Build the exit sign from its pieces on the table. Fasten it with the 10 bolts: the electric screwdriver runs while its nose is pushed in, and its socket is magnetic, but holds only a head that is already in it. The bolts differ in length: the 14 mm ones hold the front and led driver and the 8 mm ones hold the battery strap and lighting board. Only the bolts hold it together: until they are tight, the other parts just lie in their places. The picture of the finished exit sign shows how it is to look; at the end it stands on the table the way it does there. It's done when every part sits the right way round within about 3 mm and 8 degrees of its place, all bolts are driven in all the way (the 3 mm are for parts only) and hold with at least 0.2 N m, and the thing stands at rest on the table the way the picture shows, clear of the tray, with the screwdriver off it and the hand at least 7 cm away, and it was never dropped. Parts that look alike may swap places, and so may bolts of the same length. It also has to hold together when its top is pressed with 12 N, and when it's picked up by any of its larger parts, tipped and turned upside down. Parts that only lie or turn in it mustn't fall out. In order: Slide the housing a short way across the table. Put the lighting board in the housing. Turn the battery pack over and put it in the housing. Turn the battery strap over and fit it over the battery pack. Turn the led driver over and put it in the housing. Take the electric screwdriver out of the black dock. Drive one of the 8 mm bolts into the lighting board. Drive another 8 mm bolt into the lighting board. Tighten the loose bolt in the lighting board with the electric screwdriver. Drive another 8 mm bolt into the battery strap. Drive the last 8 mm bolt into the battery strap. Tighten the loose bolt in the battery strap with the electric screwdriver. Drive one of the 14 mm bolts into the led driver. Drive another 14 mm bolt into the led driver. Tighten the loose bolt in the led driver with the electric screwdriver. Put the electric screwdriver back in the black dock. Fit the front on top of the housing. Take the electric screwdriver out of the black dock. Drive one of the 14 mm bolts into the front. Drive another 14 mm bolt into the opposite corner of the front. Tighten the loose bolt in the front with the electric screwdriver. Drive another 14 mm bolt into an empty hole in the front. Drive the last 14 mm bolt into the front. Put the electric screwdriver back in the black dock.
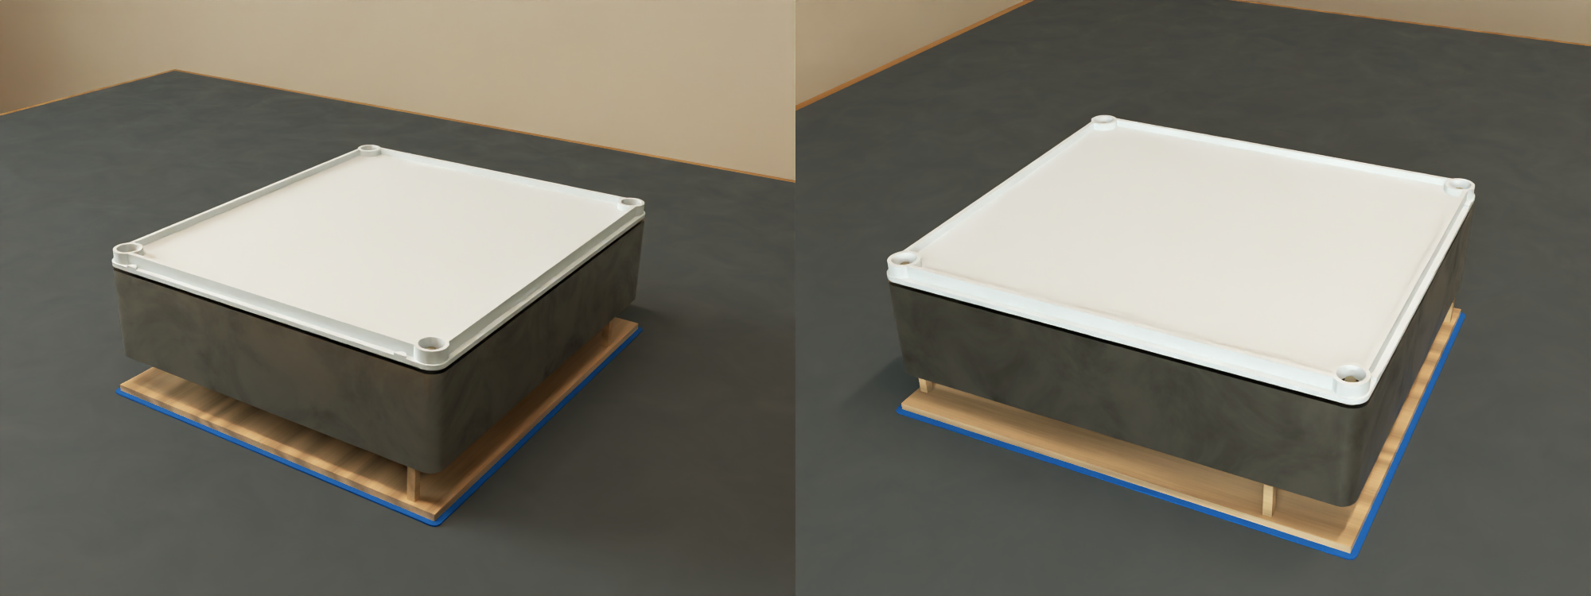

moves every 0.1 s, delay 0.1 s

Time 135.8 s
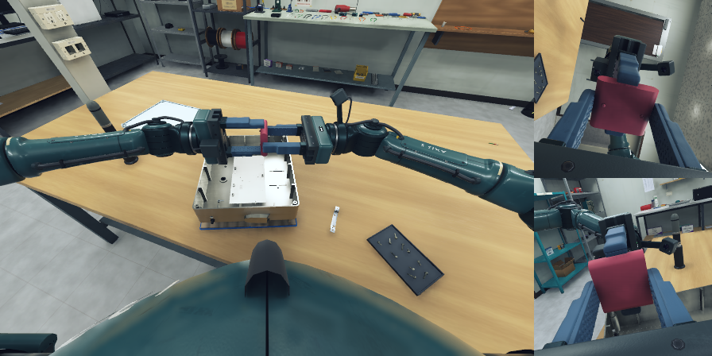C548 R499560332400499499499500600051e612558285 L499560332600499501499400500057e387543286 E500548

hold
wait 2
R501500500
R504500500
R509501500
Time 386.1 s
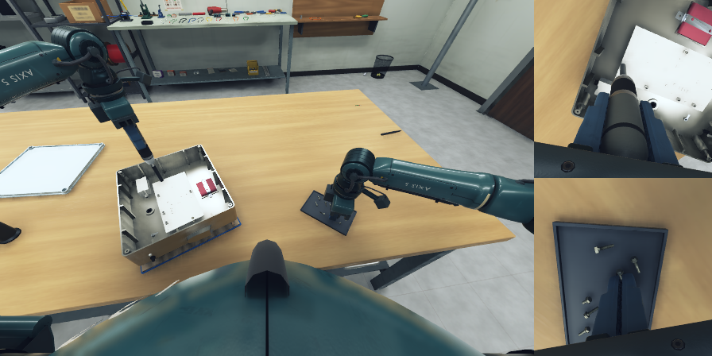C548 R551627324501600500469500405002e613559284 L415579351500600500564500423030e384531283 E500548

hold
hold
hold
hold
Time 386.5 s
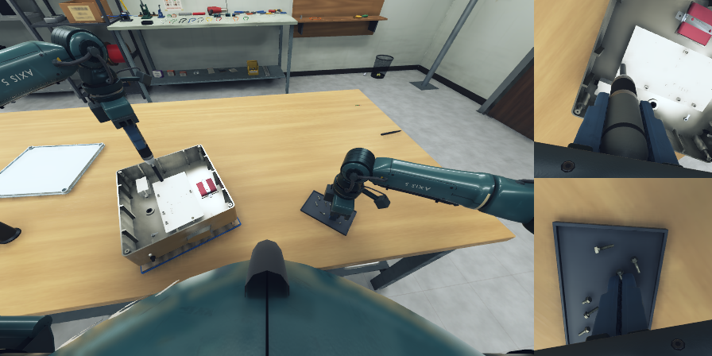C548 R551627324501600500469500405002e613559284 L415579351500600500564500423030e384531283 E500548

hold
hold
hold
hold
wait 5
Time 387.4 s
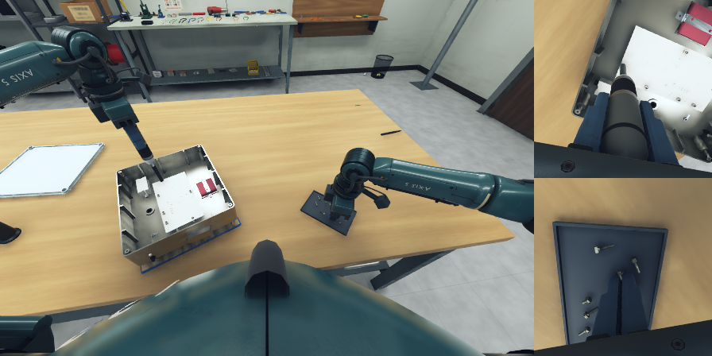C548 R551627324501600500469500405002e613559284 L415579351500600500564500423030e384531283 E500548

hold
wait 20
L500499500
L499499499
L499499499
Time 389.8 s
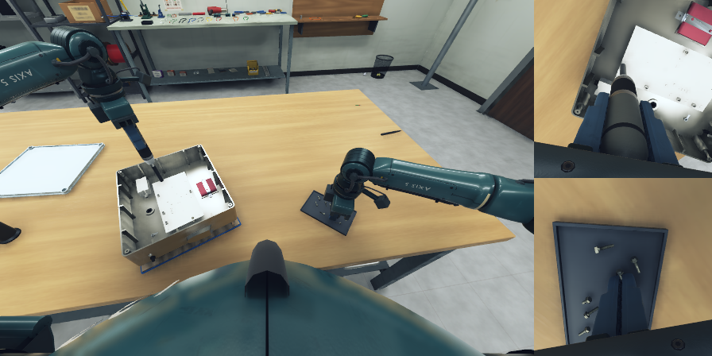C548 R550627324501600500469500405002e613559284 L415579351500600500564500423030e384531283 E500548

L499499499
hold
hold
L499499500
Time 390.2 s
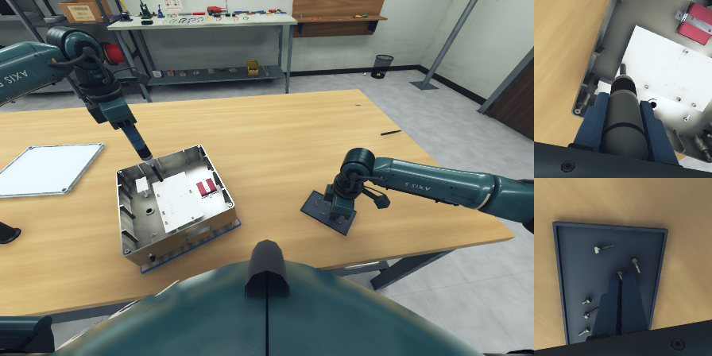C548 R550627324501600500469500405002e613559284 L415579350501600501564500423030e383531282 E500548

hold
L499498499
L500496499
L500495500
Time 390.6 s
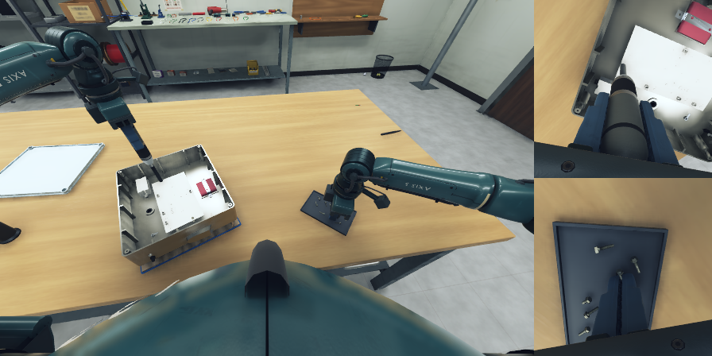C548 R550627324501600500469500405002e613559284 L414579350501600501564500423030e383531282 E500548

hold
hold
hold
hold
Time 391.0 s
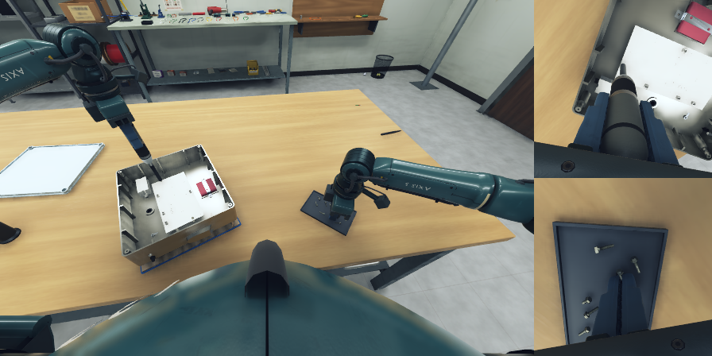C548 R550627324501600500469500405002e613559284 L414578350501600501564500423030e383531282 E500548

hold
hold
hold
hold
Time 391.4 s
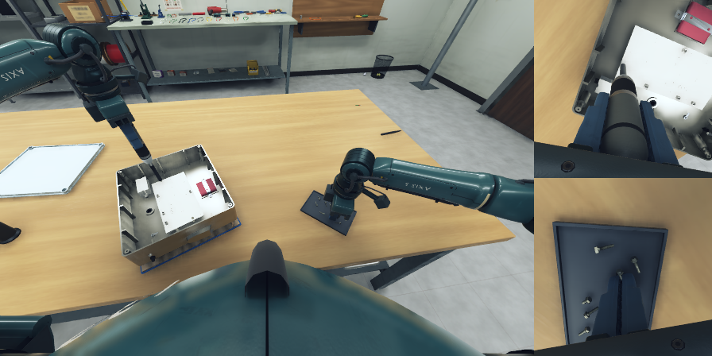C548 R550627324501600500469500405002e613559284 L414578350501600501564500423030e383531282 E500548

hold
hold
hold
hold
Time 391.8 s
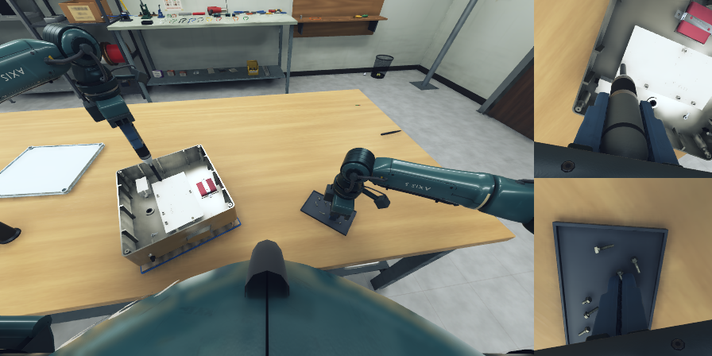C548 R550627324501600500469500405002e613559284 L414578350501600501564500423030e383531282 E500548

hold
hold
hold
hold
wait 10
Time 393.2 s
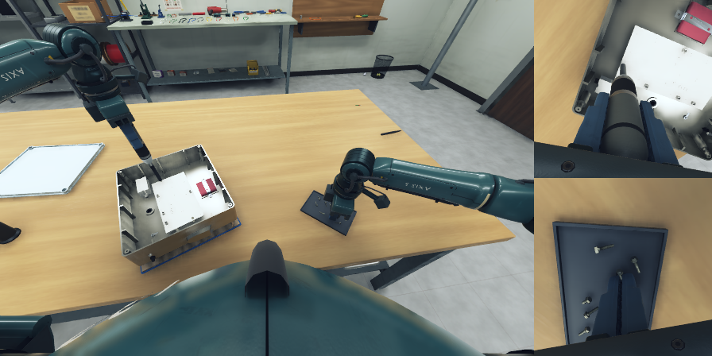C548 R550627324501600500469500405002e613559284 L414578350501600501564500423030e383531282 E500548

hold
hold
hold
hold
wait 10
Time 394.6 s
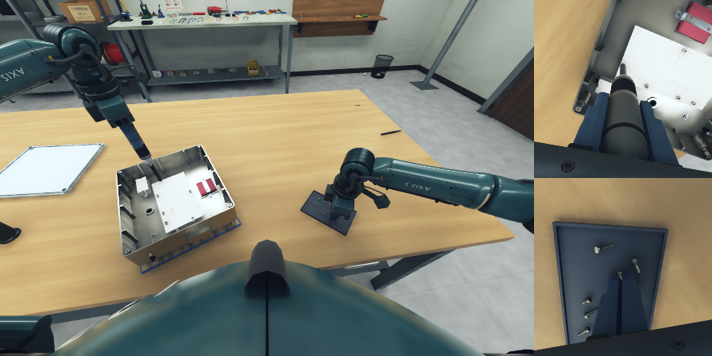C548 R550627324501600500469500405002e613559284 L414578350501600501564500423030e383531282 E500548

hold
hold
hold
hold
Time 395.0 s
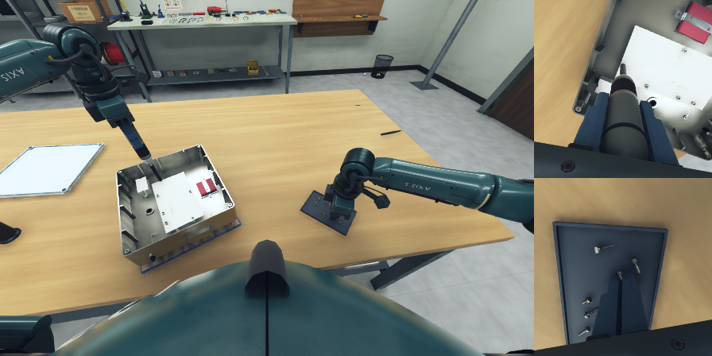C548 R550627324501600500469500405002e613559284 L414578350501600501564500423030e383531282 E500548

hold
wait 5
L501498500
hold
hold
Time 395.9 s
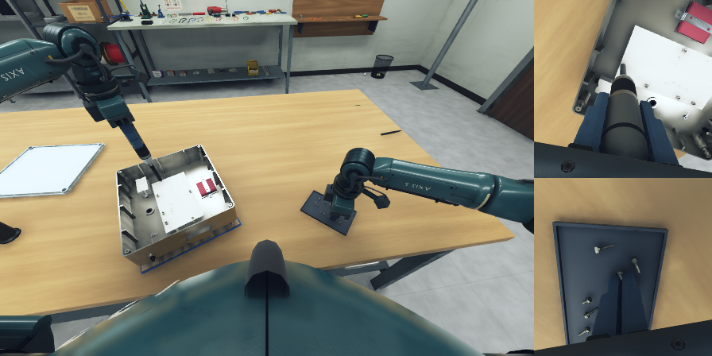C548 R551627324501600500469500405002e613559284 L415578350501600501564500423030e383531282 E500548

L500499501
hold
hold
hold
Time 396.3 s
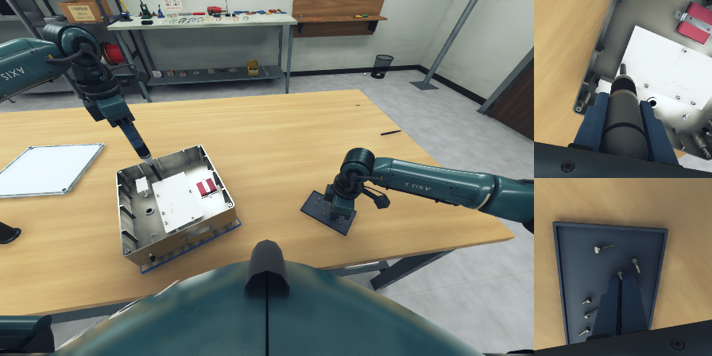C548 R550627324501600500469500405002e613559284 L415578350501600501564500423030e383531282 E500548

hold
hold
hold
hold
hold
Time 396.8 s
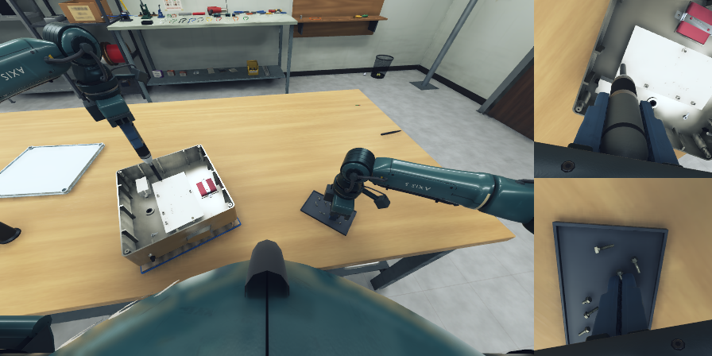C548 R550627324501600500469500405002e613559284 L415578350501600501564500423030e383531282 E500548

hold
hold
hold
hold
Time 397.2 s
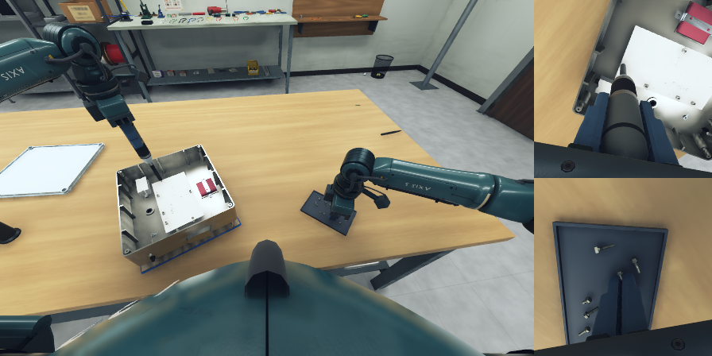C548 R550627324501600500469500405002e613559284 L415578350501600501564500423030e383531282 E500548

hold
hold
hold
hold
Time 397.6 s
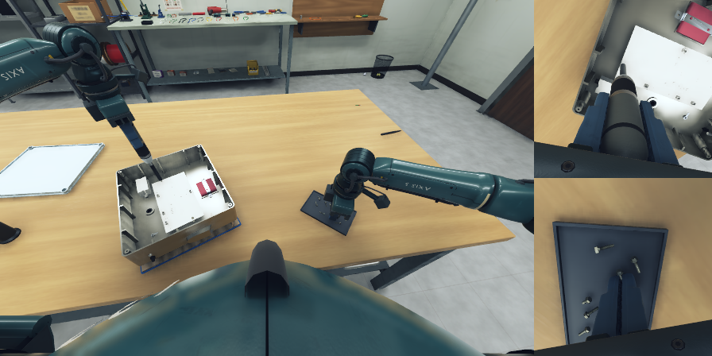C548 R550627324501600500469500405002e613559284 L415578350501600501564500423030e383531282 E500548

hold
hold
hold
L500500500
L500500499
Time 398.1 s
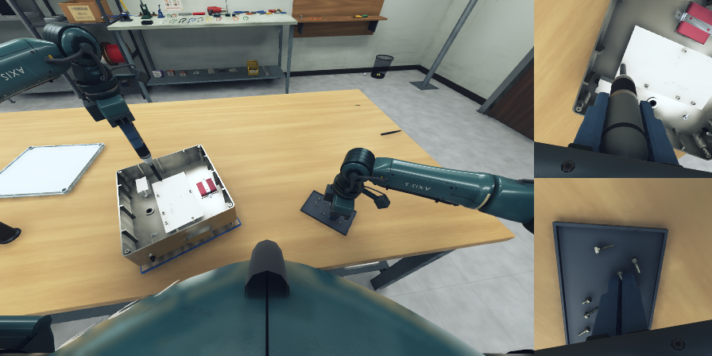C548 R550627324501600500469500405002e613559284 L415578350501600501564500423030e383531282 E500548

hold
hold
hold
hold
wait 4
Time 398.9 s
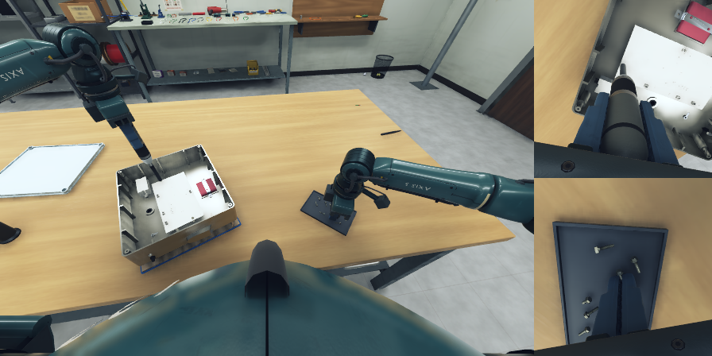C548 R550627324501600500469500405002e613559284 L415578350501600501564500423030e383531282 E500548

hold
hold
hold
hold
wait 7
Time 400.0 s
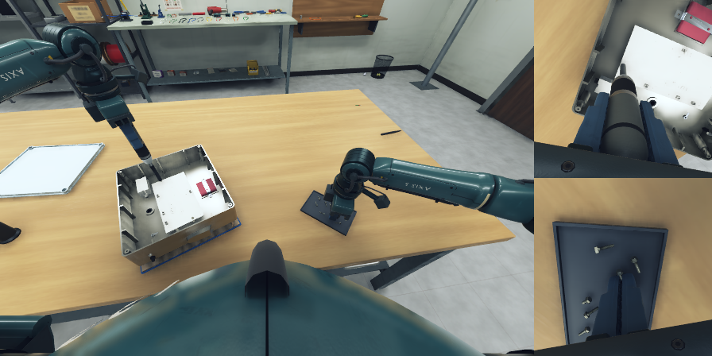C548 R550627324501600500469500405002e613559284 L415578350501600501564500423030e383531282 E500548

hold
hold
hold
hold
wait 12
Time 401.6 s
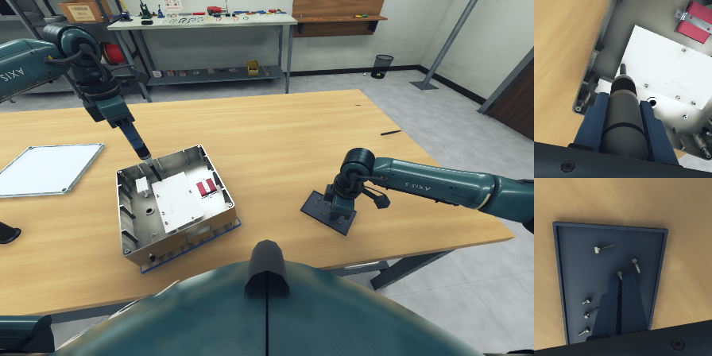C548 R550627324501600500469500405002e613559284 L415578350501600501564500423030e383531282 E500548

hold
hold
hold
hold
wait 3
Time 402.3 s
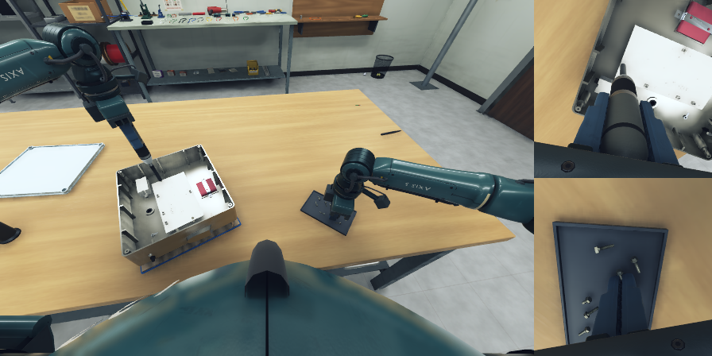C548 R550627324501600500469500405002e613559284 L415578350501600501564500423030e383531282 E500548

hold
L501500501
L503500503
L503499503
L503498502
